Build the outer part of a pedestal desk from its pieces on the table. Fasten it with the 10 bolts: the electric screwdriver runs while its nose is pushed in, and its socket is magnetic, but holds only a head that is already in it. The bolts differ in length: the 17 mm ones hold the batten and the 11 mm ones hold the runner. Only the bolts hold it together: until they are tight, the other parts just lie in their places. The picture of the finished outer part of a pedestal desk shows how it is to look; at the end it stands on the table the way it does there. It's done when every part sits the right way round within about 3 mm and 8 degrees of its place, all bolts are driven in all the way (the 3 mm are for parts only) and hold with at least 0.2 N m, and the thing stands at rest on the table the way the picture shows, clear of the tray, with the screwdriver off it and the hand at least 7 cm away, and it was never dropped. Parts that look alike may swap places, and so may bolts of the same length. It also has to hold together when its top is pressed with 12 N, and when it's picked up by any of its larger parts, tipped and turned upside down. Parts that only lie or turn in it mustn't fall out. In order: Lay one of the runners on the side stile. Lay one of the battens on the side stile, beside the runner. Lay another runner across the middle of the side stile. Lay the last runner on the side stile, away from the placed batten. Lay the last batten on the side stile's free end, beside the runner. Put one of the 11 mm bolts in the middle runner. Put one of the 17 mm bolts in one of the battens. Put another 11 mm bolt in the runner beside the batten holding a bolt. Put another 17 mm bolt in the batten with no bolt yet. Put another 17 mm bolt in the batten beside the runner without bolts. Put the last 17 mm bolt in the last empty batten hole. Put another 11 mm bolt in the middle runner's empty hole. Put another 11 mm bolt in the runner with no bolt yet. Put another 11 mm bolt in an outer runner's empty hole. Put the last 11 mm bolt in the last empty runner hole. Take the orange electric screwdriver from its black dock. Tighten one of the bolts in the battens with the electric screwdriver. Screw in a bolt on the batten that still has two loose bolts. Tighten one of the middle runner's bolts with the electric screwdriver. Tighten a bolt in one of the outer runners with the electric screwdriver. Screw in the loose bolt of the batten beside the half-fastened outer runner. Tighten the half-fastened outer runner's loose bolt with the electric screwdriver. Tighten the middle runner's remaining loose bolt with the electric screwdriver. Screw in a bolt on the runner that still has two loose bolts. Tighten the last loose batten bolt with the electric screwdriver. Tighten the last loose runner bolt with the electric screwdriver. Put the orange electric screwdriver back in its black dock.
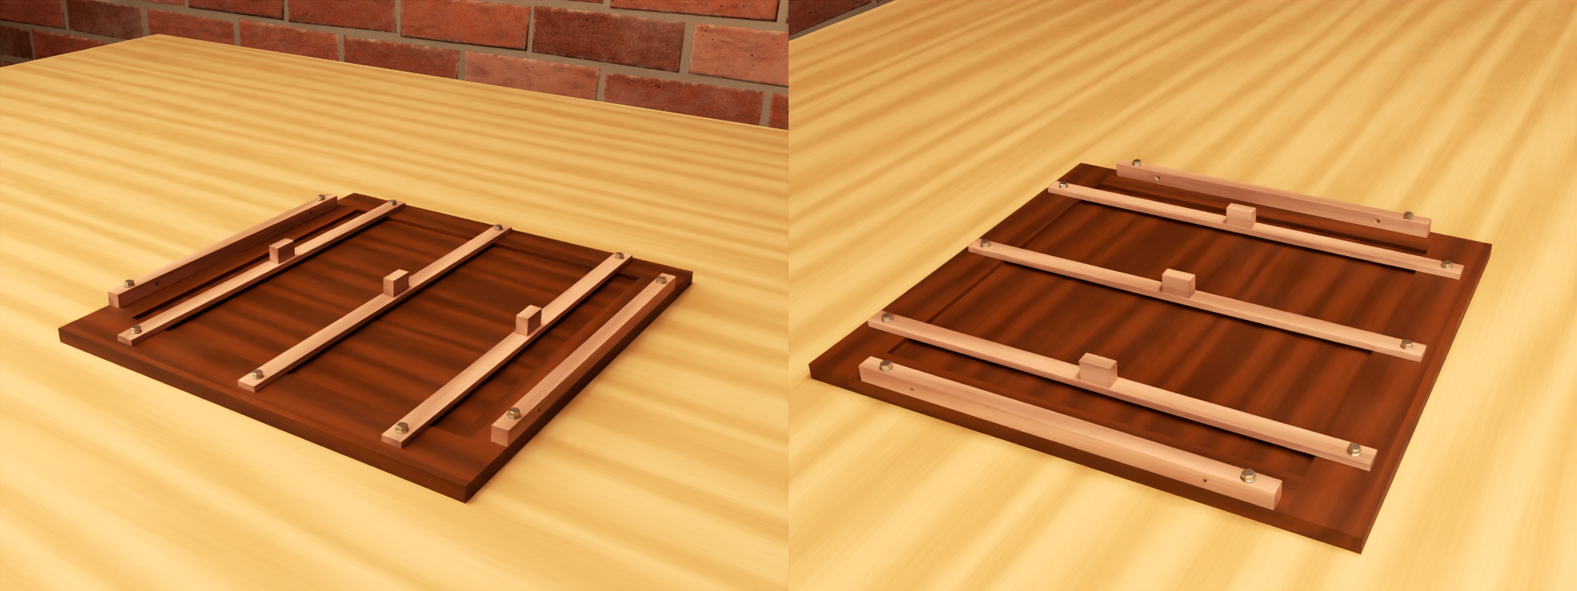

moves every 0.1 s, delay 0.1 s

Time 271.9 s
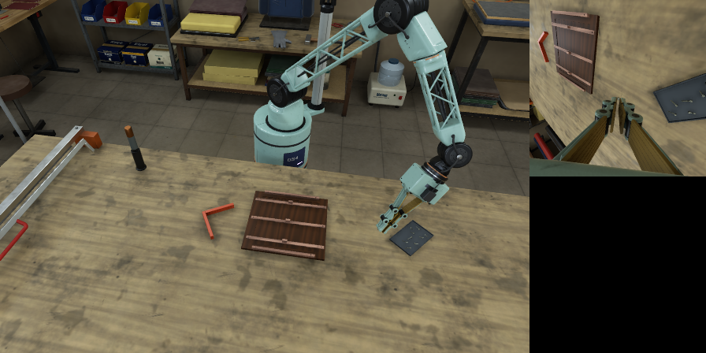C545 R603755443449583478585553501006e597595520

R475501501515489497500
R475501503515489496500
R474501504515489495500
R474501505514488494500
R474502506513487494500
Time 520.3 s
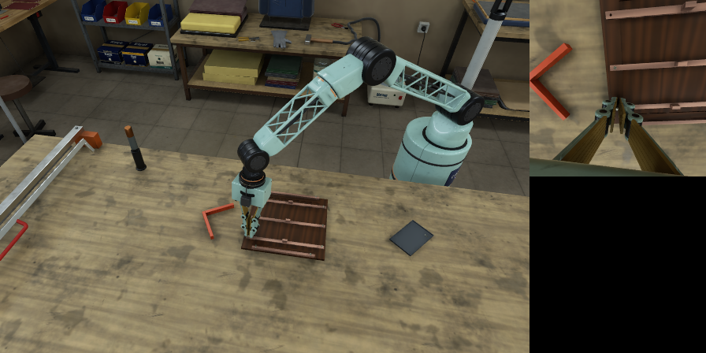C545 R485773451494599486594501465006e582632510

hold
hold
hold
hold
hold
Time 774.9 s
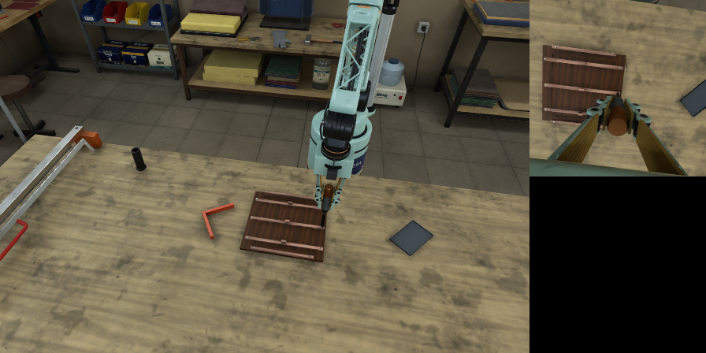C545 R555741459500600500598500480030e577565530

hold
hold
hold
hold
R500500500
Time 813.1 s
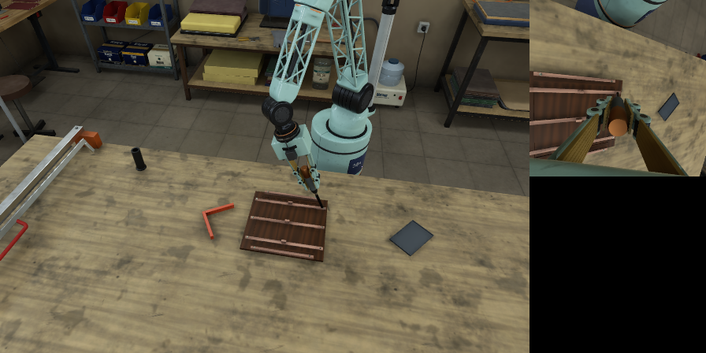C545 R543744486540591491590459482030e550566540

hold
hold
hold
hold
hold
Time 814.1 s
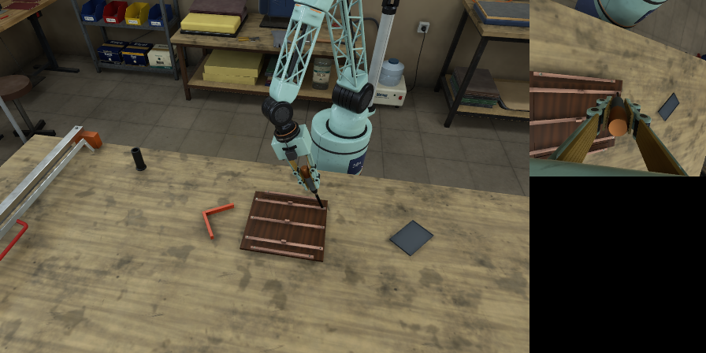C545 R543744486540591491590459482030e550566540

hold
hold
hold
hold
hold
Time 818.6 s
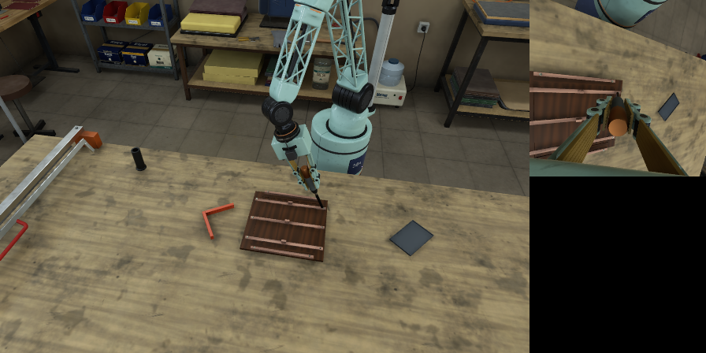C545 R543744486540591491590459482030e550566540

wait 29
R500498500
R500494501
R502487501501500502500
R506479501502500507500
R510476503504500512500
R510478509506499515500
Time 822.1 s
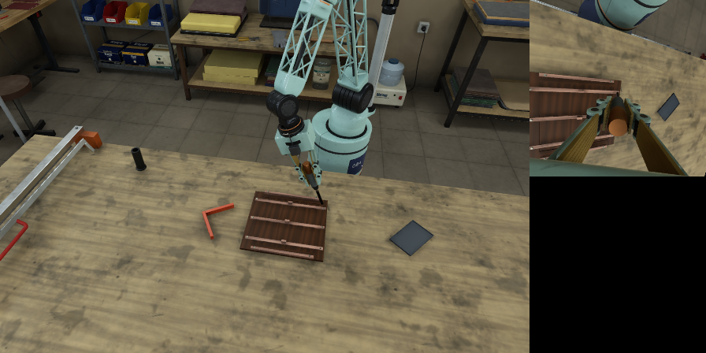C545 R545736487531595494593468481030e561561547

R508484513506499515500
R506492513505499514500
R505498511504499512500
R503503507503500507500
R502504504502500503500
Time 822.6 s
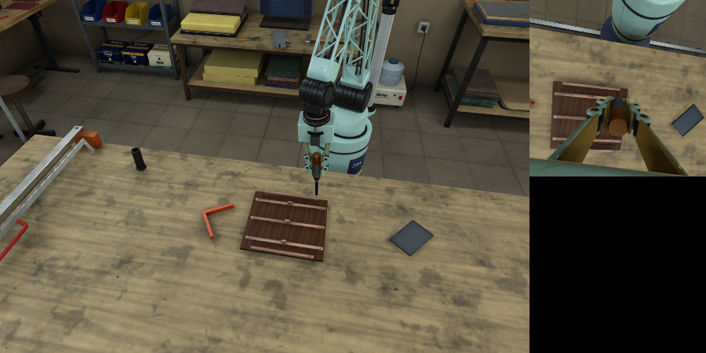C545 R549733493508600502598493480030e576556555

hold
R500500501
hold
hold
hold
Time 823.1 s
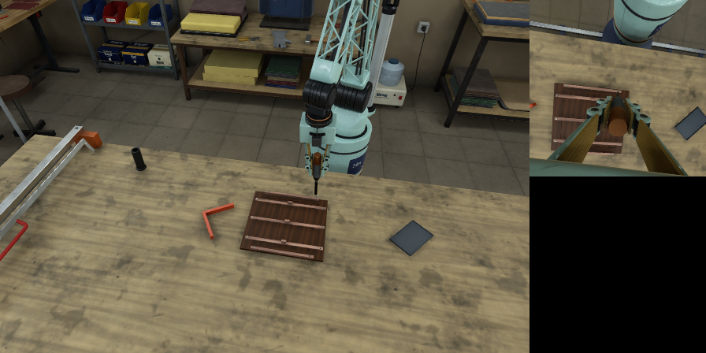C545 R549734493507600503598493480030e576556555

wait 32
R501500500
R505502501500500503500
R510504501500500506500
R513505501500499508500
R512506500500499508500
R508506500
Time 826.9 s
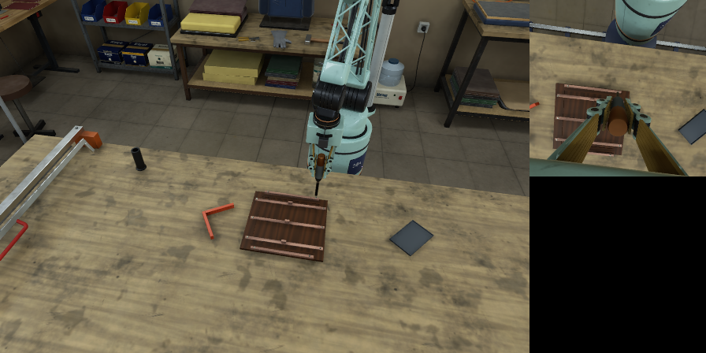C545 R553736494498600503598503481030e581556554

R503505501
R500503501500500499500
R499501500
hold
R500500500
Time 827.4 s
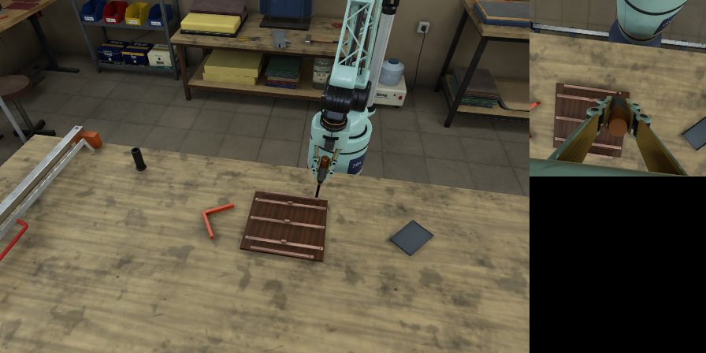C545 R554738494496600503598505481030e581556553

hold
hold
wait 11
R500498501
R499498501499500499500
hold
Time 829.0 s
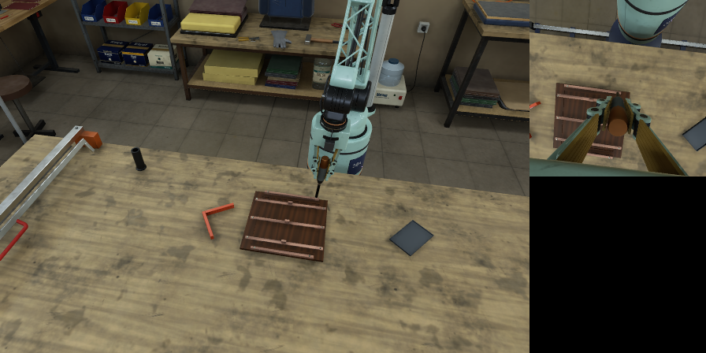C545 R554738494496600503598505481030e581556553

hold
hold
hold
hold
hold
hold
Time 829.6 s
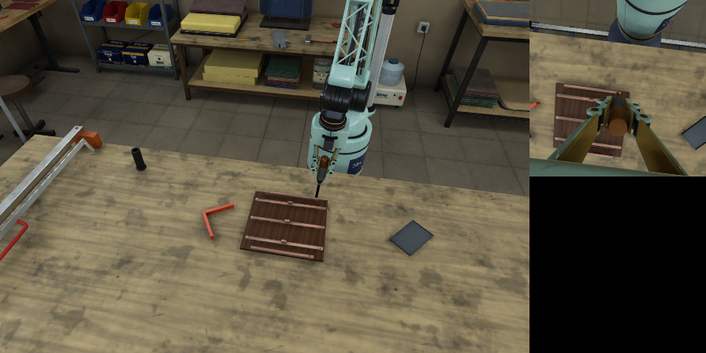C545 R554738494496600502598504481030e581556553

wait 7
R500499501
hold
R501499501
hold
hold
hold
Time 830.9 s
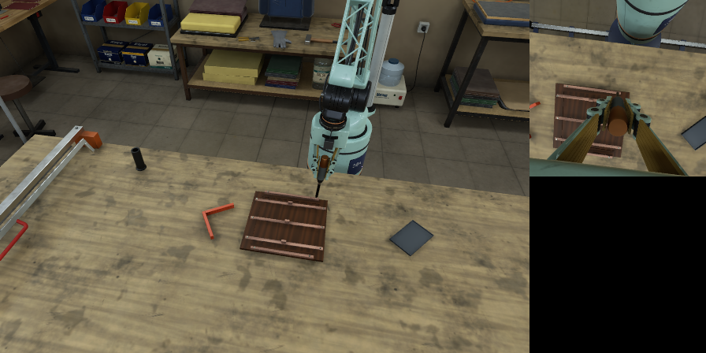C545 R554738495496600502598504481030e581556554

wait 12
R499499499501500500500
hold
hold
hold
R500500500
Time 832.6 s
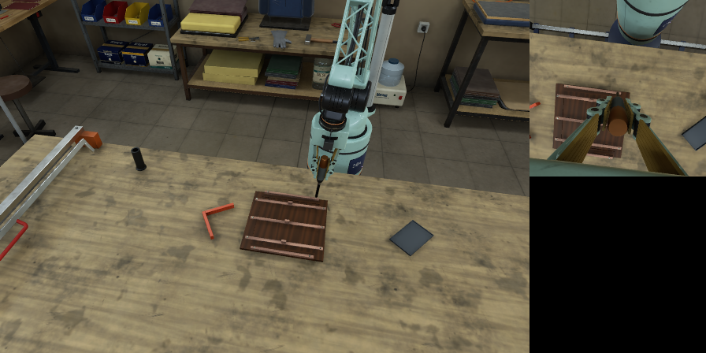C545 R554738494496600503598504481030e581556553

hold
hold
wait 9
R500502500
R500506500
R500505500
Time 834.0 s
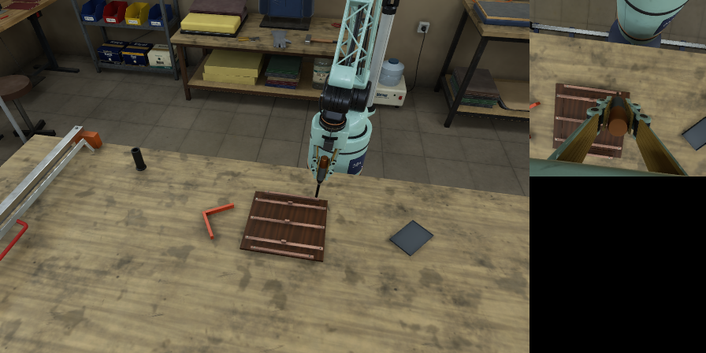C545 R554739494496600503598504481030e581556552

R500503500
R500501500
R500499500
R500499501
hold
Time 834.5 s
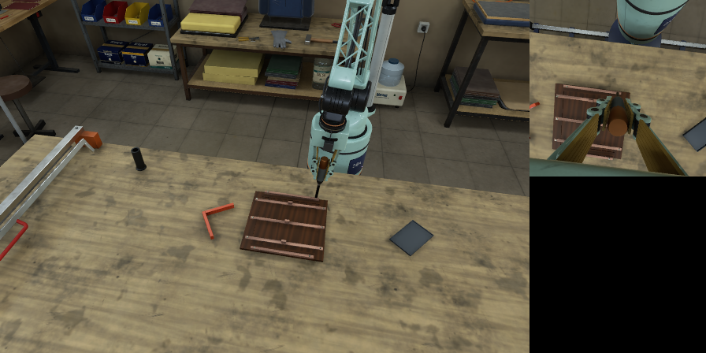C545 R554739494496600503598504481030e581556552

hold
hold
hold
hold
hold
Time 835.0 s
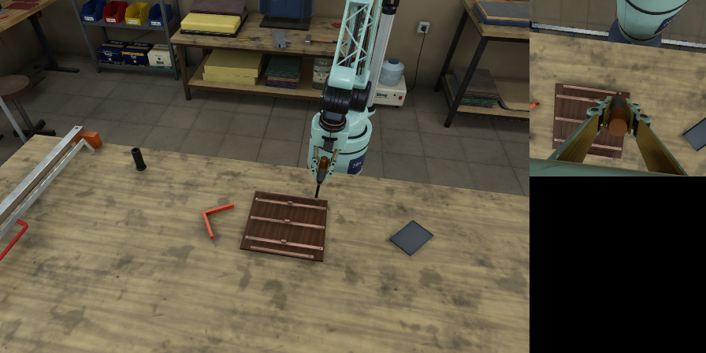C545 R554739494496600503598504481030e581556552

R499501501499500499500
R496502504497500497500
R494504506496500496500
R496504504
R499504501
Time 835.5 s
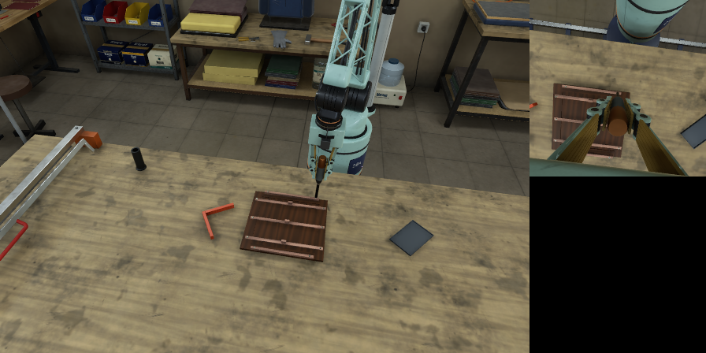C545 R552740496501600499598499481030e579556554

R500504499
R500504500
hold
hold
R500504500
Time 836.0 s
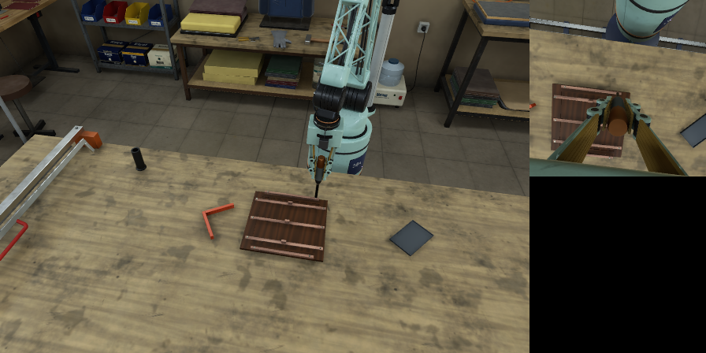C545 R552740496500600499598500481030e579556554

hold
hold
hold
hold
hold
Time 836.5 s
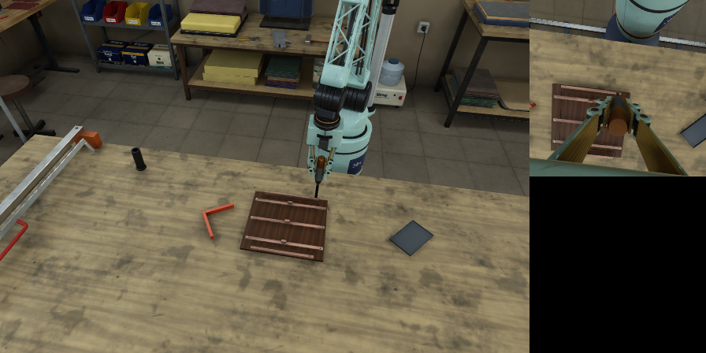C545 R552740496500600499598500481030e578556554

hold
hold
hold
hold
R500504500
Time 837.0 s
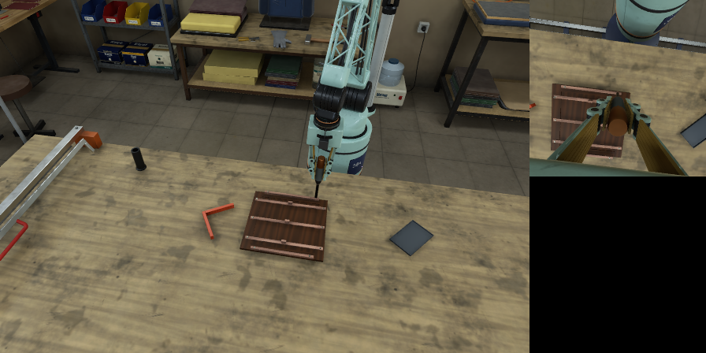C545 R552741496500600499598500481030e578556553

hold
R500503500
hold
hold
hold
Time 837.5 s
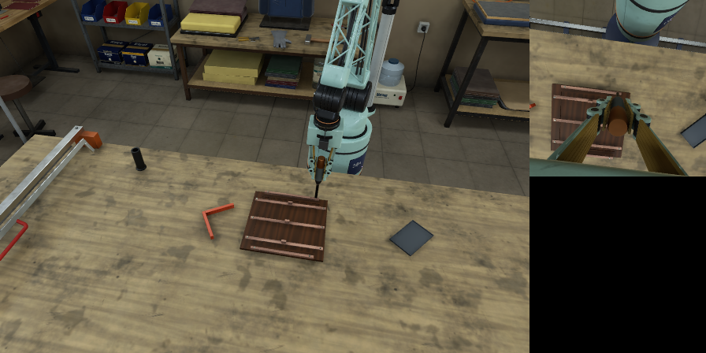C545 R552741496500600499598500481030e578556553

hold
R500504500
hold
hold
hold
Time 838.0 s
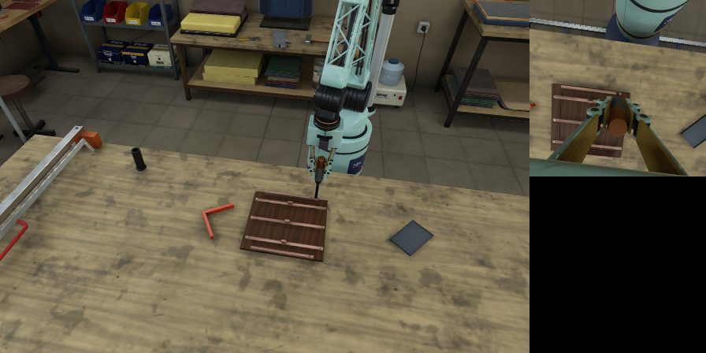C545 R552741496500600499598500481030e578556553

hold
hold
hold
hold
R500504500
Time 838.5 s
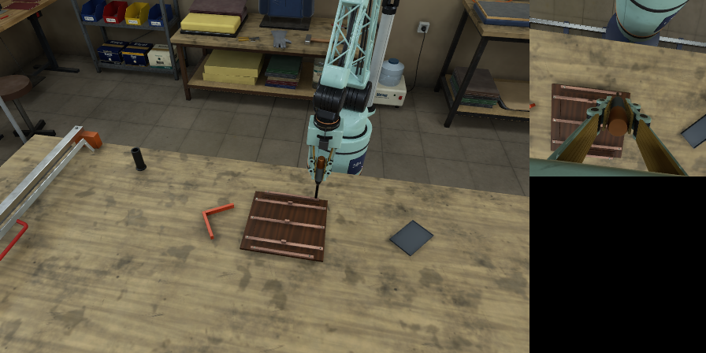C545 R552741496500600499598500481030e578556553

hold
hold
R500503500
hold
hold
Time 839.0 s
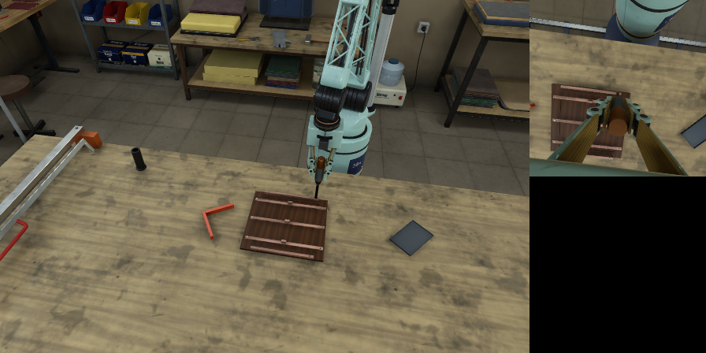C545 R552741496500600499598500481030e578556553

R500504500
hold
hold
hold
hold
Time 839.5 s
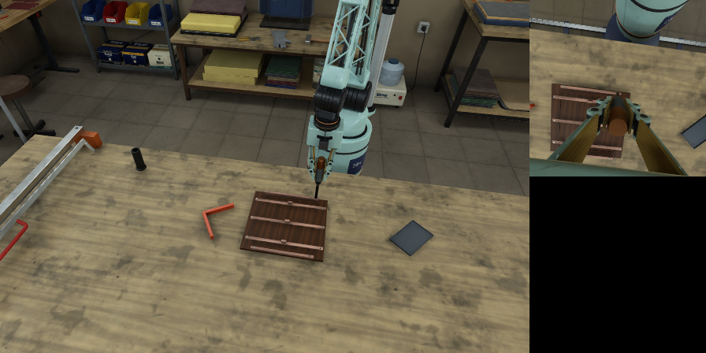C545 R552741496500600499598500481030e578556553

R500504500
hold
hold
hold
hold
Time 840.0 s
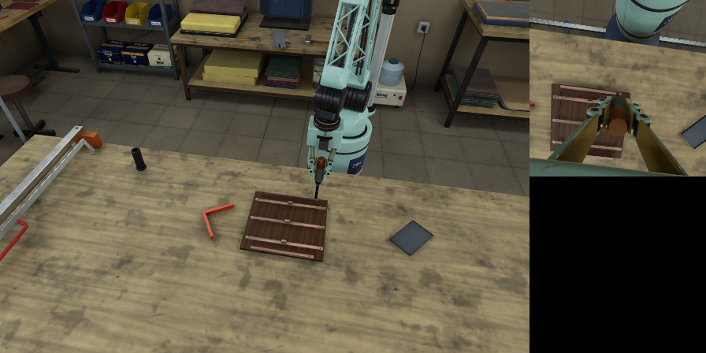C545 R552742496500600499598500481030e578556553

hold
hold
hold
hold
hold
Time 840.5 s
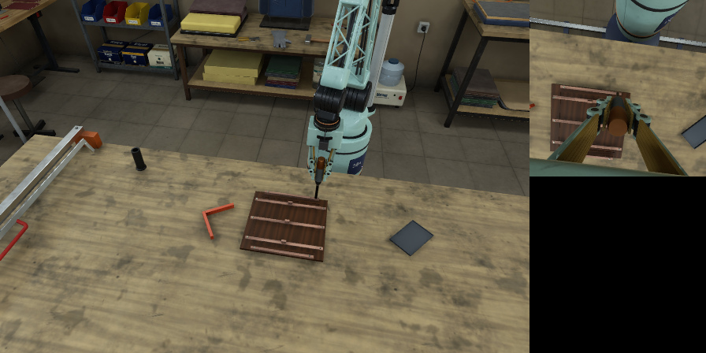C545 R552742496500600499598500481030e578556552

R500504500
hold
hold
R500503500
hold
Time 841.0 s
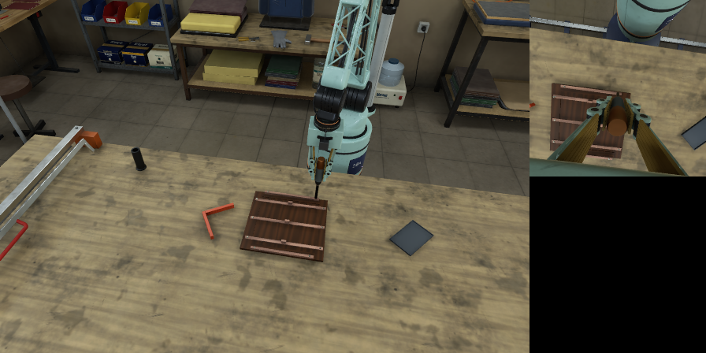C545 R552742496500600499598500481030e578556552

hold
hold
hold
hold
hold
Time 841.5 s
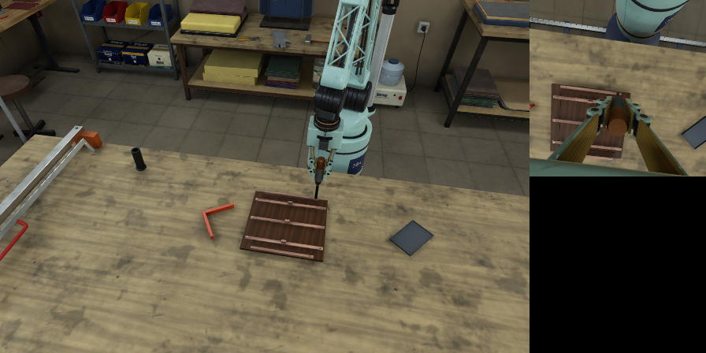C545 R552742496500600499598500481030e578556552

hold
R500501500
R499497500
R496497501500500497500
R492499502499500495500
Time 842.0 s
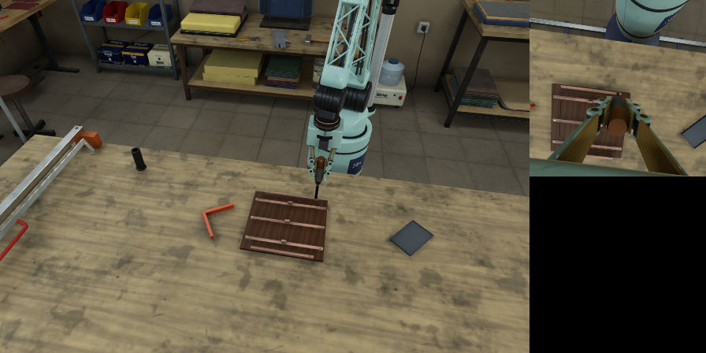C545 R552741496501600499598499481030e577556553

R488499502498500492500
R486500503498500492500
R485501503498500492500
R486501503498501493500
R486502503498501493500
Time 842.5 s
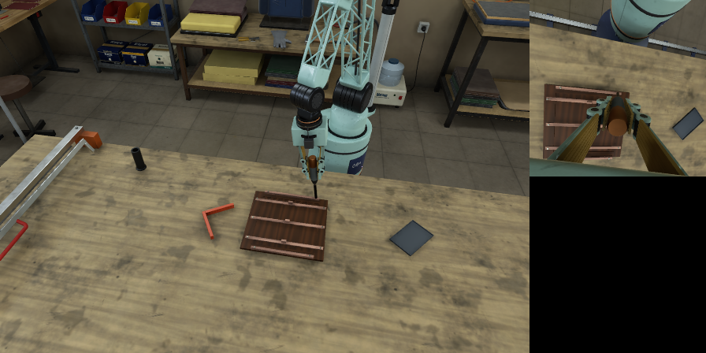C545 R545741497519598496596481481030e565559551

R487502502497500493500
R487502502497500492500
R487502502498501493500
R488503502498501494500
R492502502498500495500
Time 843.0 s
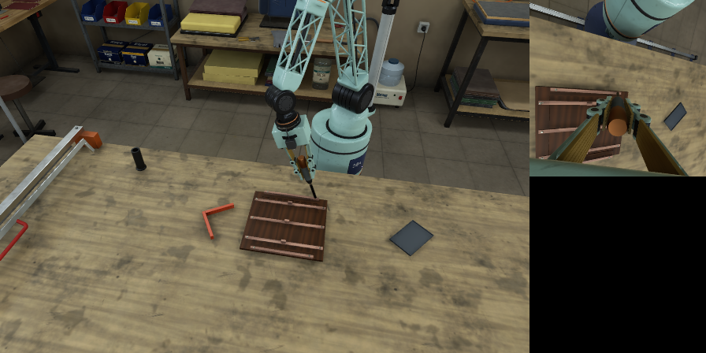C545 R538743498535593493592464482030e551563548

R494499501499500496500
R496496500
R498496501
hold
hold
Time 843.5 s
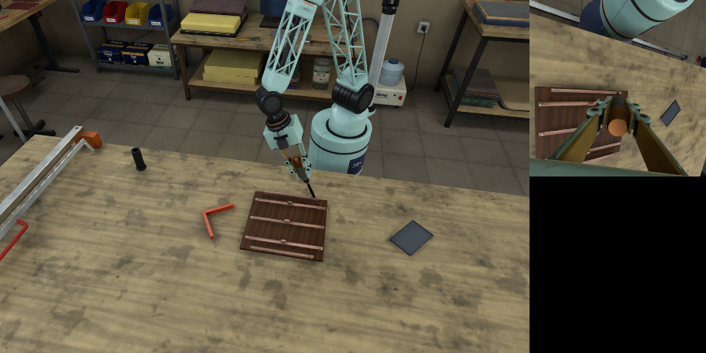C545 R536742499539592491590460482030e548564548

R500499500500500499500
hold
hold
hold
hold
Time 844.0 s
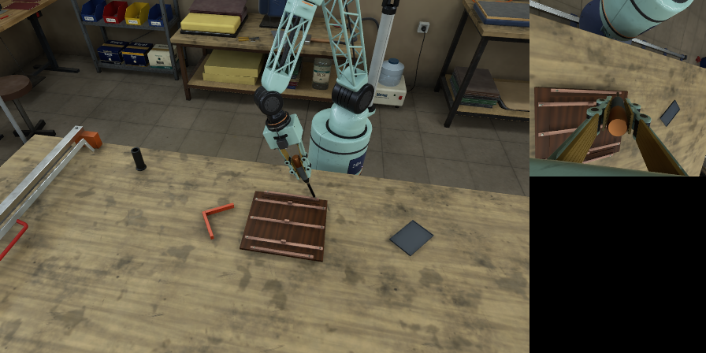C545 R536742499540591491590459482030e548564548

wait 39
R499495500
R499490500
R495480500
R488471500
R475468500501500501500
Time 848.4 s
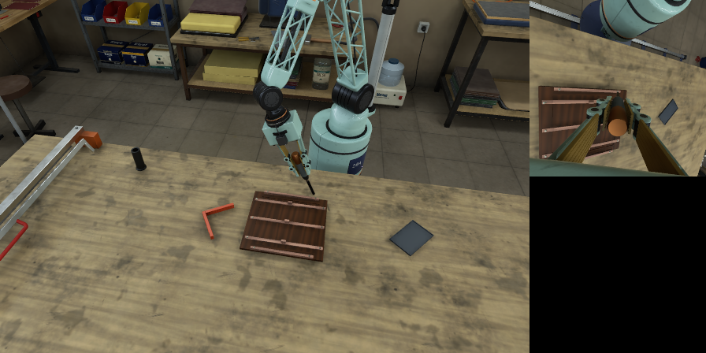C545 R533734499539592491590460482030e552562553

R463474499
R454483499502499501500
R449491498502499502500
R447496497
R446498497501500503500
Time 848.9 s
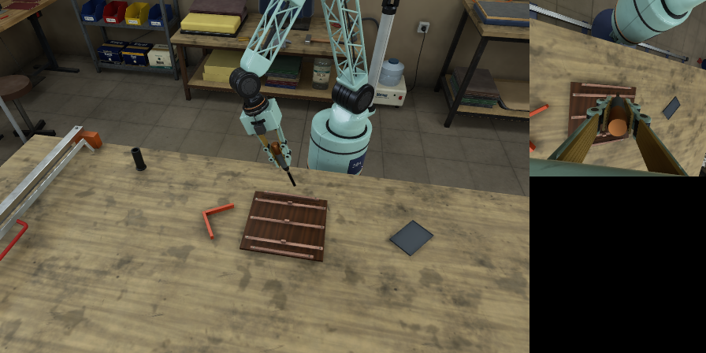C545 R512725499538592493591462482030e548563555

R445500497501501503500
R444501497501501504500
R446507497501500504500
R451513497
R464521497500500503500
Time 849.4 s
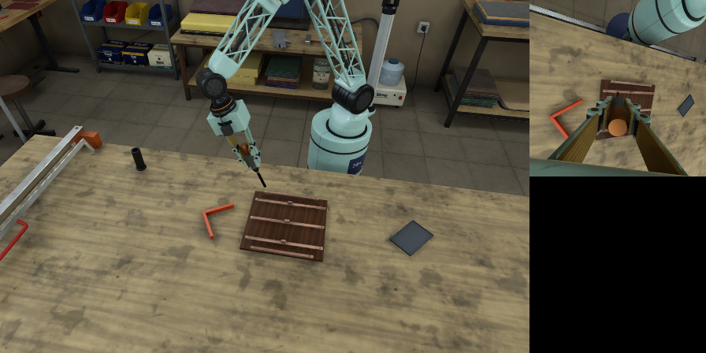C545 R481727497535594495592465481030e528572550

R479526498500500504500
R493525498
R500518498
R502509499
hold
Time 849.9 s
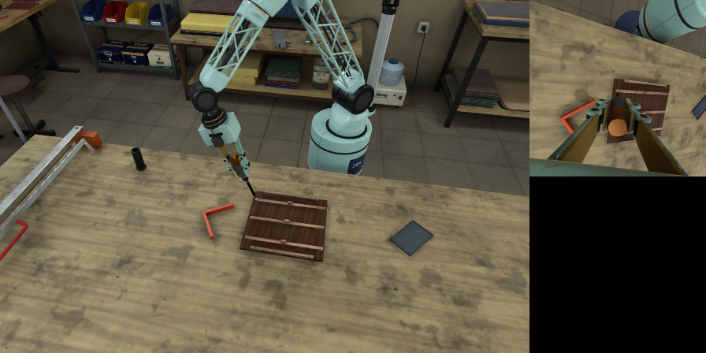C545 R476738496532595495593468481030e522577546

hold
hold
R500500500
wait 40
R500500501
R501502502
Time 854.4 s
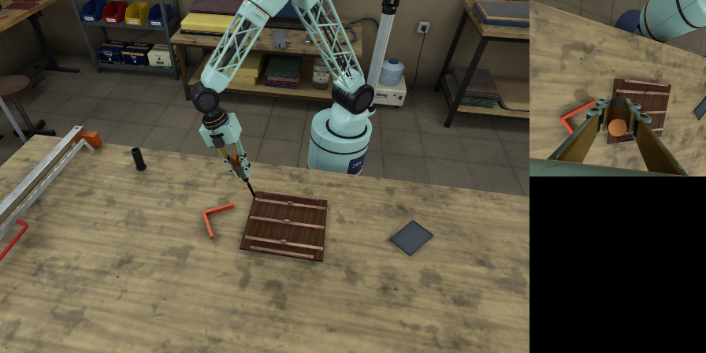C545 R476738496532595495593468481030e522577546

R502504503
R503505503
R503506503
R502506502
R501504500
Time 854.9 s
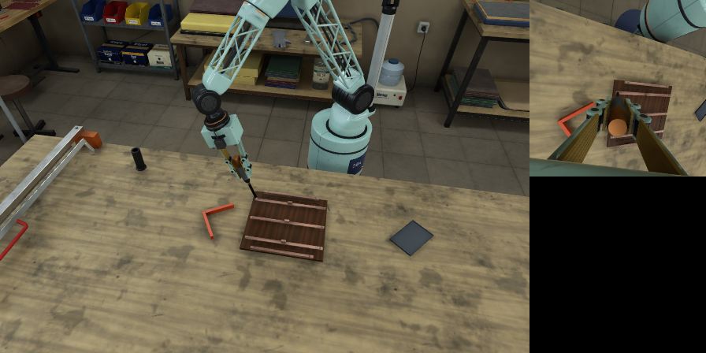C545 R478741498532595495593468481030e521577546

R501502500
R501501500
hold
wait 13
R500499499
R500499498501500500500
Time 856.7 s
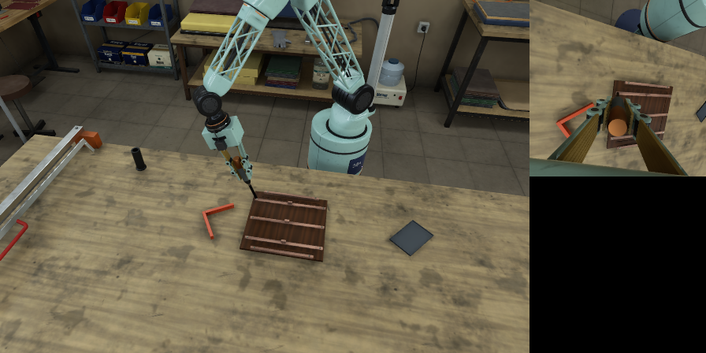C545 R478742498532595495593468481030e521577545

hold
hold
hold
hold
hold
hold
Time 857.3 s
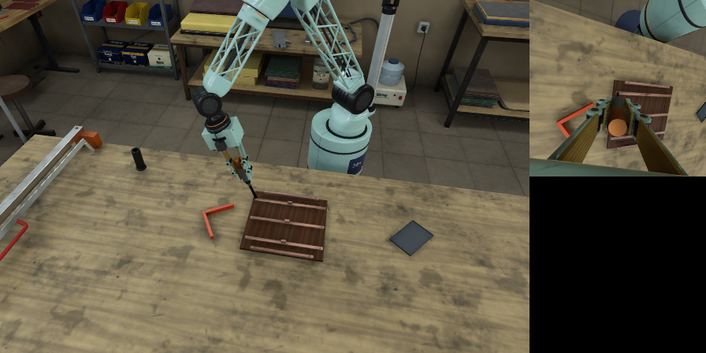C545 R478742497532595496593468481030e521578545

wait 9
R500499499
R500499498501500500500
hold
hold
hold
hold
hold
